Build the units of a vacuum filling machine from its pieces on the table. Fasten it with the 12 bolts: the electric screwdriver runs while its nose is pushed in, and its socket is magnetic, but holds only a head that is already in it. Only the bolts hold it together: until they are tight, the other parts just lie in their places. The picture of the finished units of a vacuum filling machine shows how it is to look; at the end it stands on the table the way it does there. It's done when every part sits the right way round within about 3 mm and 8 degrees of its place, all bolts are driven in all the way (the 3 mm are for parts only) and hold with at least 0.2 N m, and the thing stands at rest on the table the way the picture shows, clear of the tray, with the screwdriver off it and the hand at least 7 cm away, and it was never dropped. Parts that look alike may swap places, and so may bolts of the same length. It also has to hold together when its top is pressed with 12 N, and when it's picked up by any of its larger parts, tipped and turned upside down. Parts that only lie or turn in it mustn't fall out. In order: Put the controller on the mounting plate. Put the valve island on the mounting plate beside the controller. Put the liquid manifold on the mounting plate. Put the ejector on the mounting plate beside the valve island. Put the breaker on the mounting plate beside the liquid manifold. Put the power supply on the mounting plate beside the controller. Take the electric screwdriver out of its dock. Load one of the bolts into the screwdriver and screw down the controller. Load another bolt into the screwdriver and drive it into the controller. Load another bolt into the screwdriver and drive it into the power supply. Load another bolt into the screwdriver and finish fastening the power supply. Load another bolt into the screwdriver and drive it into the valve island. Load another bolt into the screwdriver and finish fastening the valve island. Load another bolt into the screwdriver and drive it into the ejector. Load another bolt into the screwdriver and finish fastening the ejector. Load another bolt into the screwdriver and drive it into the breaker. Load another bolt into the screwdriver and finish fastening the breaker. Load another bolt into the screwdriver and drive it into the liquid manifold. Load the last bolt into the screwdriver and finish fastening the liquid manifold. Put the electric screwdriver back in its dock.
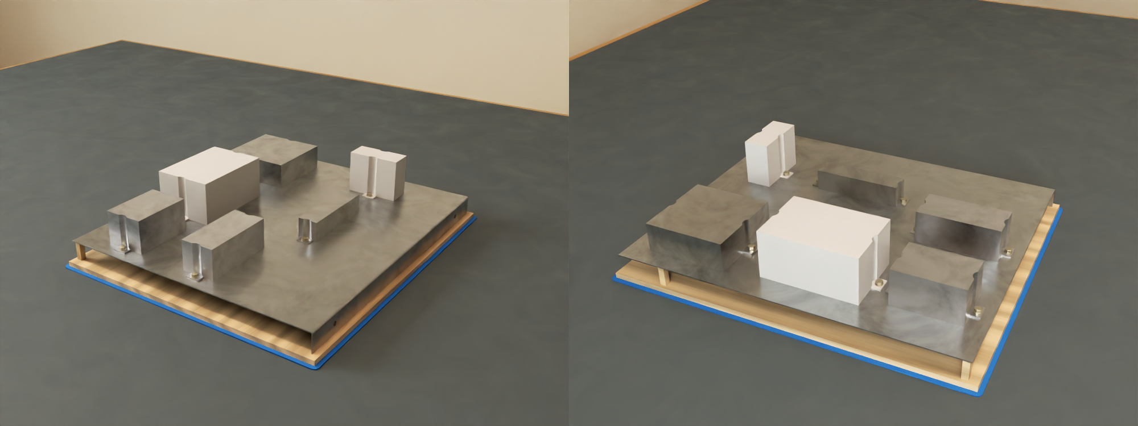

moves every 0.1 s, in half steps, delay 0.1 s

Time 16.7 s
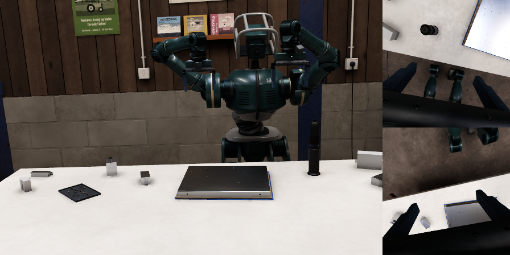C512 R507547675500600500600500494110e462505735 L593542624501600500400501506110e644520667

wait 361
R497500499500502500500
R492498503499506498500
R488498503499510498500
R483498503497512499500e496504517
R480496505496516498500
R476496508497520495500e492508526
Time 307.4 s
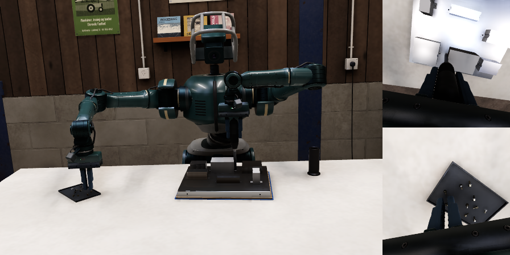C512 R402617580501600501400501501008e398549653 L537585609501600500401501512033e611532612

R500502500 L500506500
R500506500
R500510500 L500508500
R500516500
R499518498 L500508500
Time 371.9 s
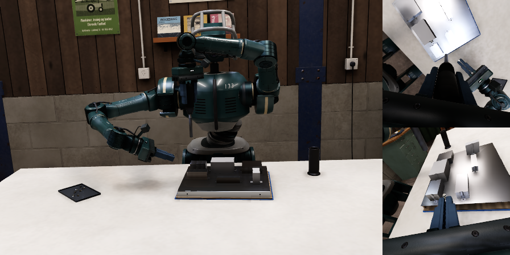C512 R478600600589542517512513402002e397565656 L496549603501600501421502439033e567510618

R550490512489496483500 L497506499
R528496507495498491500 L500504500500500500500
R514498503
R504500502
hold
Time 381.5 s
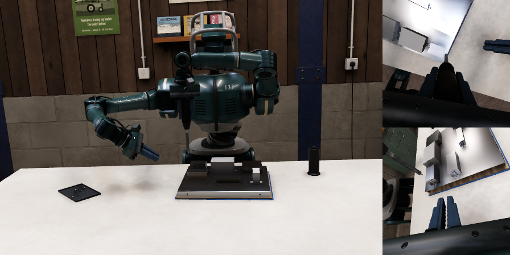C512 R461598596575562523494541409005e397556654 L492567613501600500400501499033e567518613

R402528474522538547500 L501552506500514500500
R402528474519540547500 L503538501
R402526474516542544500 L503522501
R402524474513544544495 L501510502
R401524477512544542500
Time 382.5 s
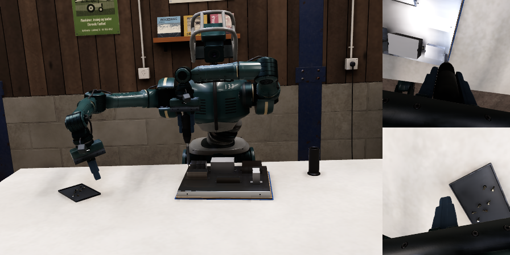C512 R408610582520598506409520464000e397550654 L492579615501600500401501513033e567523610

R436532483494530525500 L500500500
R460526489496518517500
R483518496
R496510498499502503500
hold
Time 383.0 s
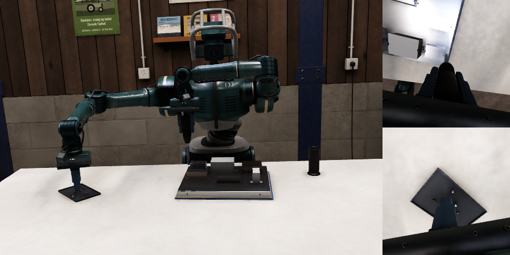C512 R393617579501600501401501488000e398551652 L492579615501600500401501513033e567523609

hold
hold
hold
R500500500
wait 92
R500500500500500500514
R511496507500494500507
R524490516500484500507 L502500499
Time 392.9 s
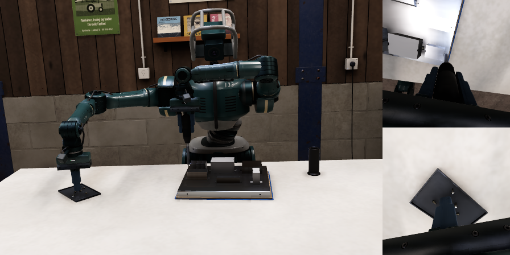C512 R393617579500600501401500488001e398551652 L492579615501600500401501513033e567523609

R529490520499480498500 L503504498
R527496521501482497500 L504508500
R517506516502488499500 L504508500
R507512507500494500500 L503508501
R500512504 L502508499
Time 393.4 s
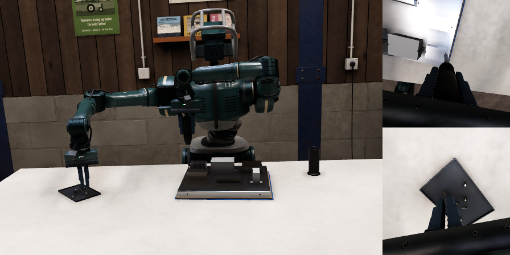C512 R399616583501600501403501474006e396551656 L493581615501600500401501513033e567523609

R498506501 L501508502
R500502500 L501506502
L501508502
L500508500
L501506502
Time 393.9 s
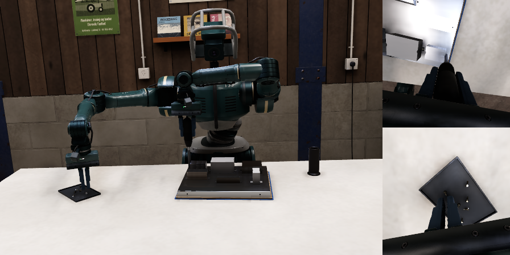C512 R399618583501600501404501473006e396551657 L493583615501600500401501513033e568524608

L500506500
L500506500
L500510500
L500512500
hold
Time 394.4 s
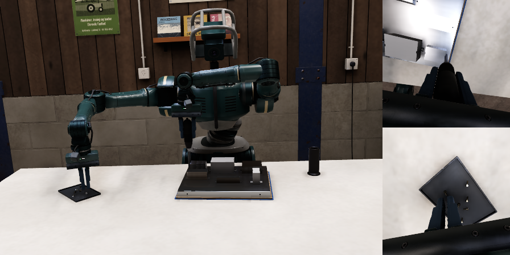C512 R399618583501600501404501473006e396551657 L493585615501600499401501513033e568525608

L500508500
hold
hold
L500508500
hold
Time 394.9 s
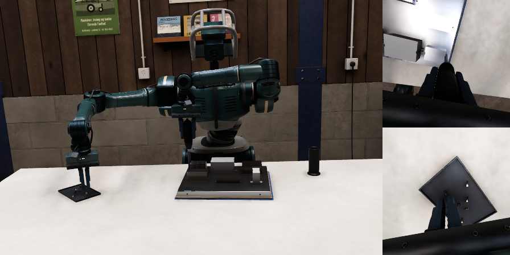C512 R399618583501600501404501473006e396551657 L493585615501600499401501513033e568525608

hold
hold
hold
hold
hold
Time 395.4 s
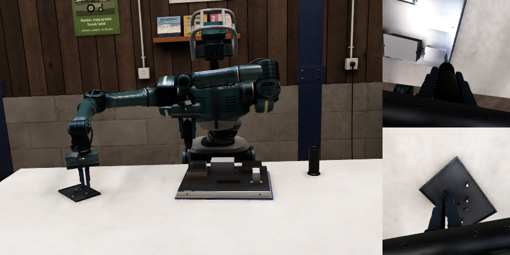C512 R399618583501600501404501473006e396551657 L493585615501600499401501513033e568525608

hold
hold
hold
hold
hold
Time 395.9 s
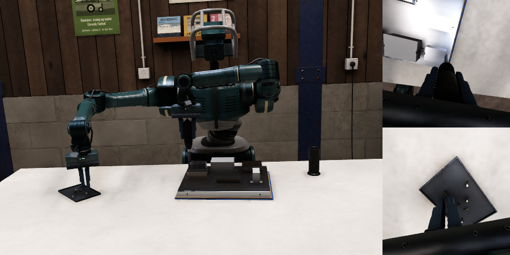C512 R399618583501600501404501473006e396551657 L493585615501600499401501513033e568525608

hold
hold
hold
hold
hold
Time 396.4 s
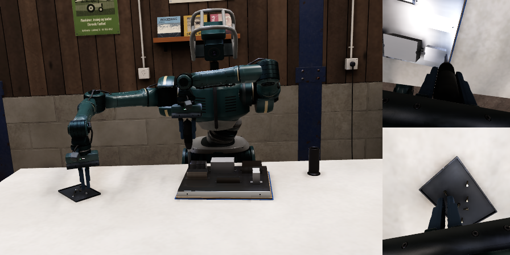C512 R399618583501600501404501473006e396551657 L493585615501600500401501513033e568525608

hold
R499504498500498500500
R497508499500494500500
R498514501500490500500 L500508500
R498516501500490500500
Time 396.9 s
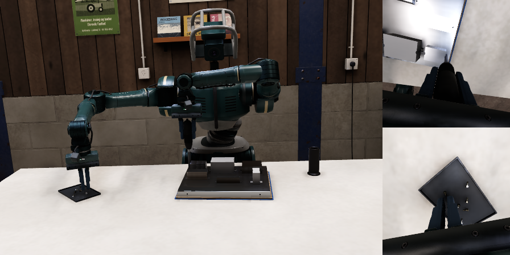C512 R399619583501600501404501471006e396551657 L493585615501600500401501513033e568525608

R497516499500492500500 L500510500
R499514498
R500510500500498500500
R500508500
hold
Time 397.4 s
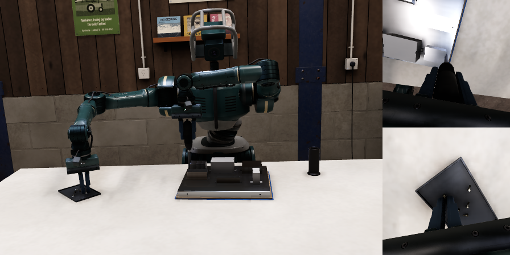C512 R398622583501600501406501466006e396553656 L493586615501600500401501513033e567526608

hold
R502504499500500500494
hold
R502504499
R502504499502500499500
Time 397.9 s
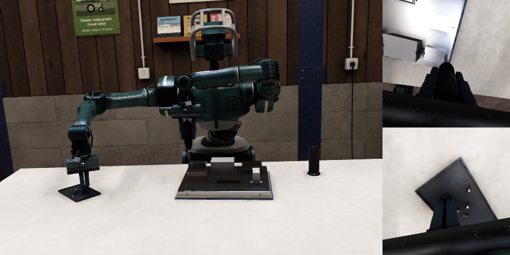C512 R398622583500600500406501466002e396553656 L493586615501600499401501512033e567526608

hold
hold
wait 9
R500498500 L500504500
R500492500 L500500500
R502482499 L501494502
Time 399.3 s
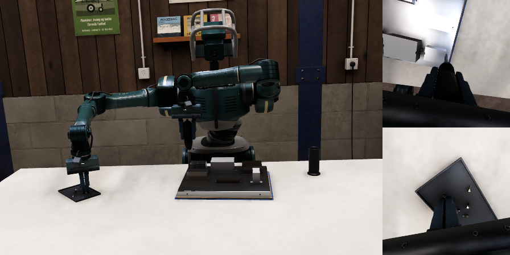C512 R398622583501600501406501466002e396553656 L493586615501600499401501513033e567526608

R502474499 L501486502
R500476500 L501474502
R501482502 L496462500
L496464500
L496468500
